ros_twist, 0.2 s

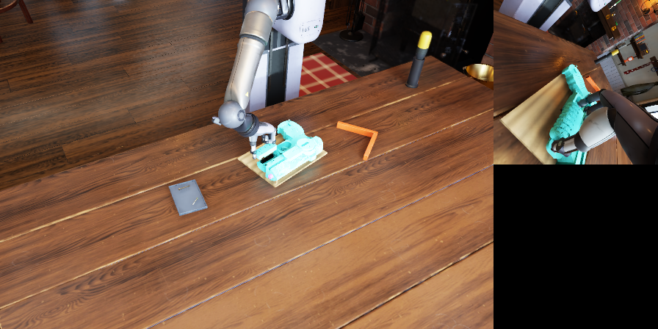R 436 -378 59, 12 11 -99, -19 98 9, 44, tips 13 0 105, 12 74 106, 6 38 53, -8 36 47. Base. Camera 1262 -931 884, -64 38 -67, 51 86 1

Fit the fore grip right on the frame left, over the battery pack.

twist: {linear: {x: -0.092, y: 0.002, z: -0.051}, angular: {x: -0.08, y: -0.05, z: 0.04}}
gripper: {position: 0.029}
thumb: {thumb_x: 0.000, thumb_y: 0.000, thumb_z: 0.000}
index: {index_x: 0.000, index_y: 0.000, index_z: 0.000}
middle: {middle_x: 0.000, middle_y: 0.000, middle_z: 0.000}
ring: {ring_x: 0.000, ring_y: 0.000, ring_z: 0.000}
cmd_vel: {linear: {x: 0.000, y: 0.000}, angular: {z: 0.00}}
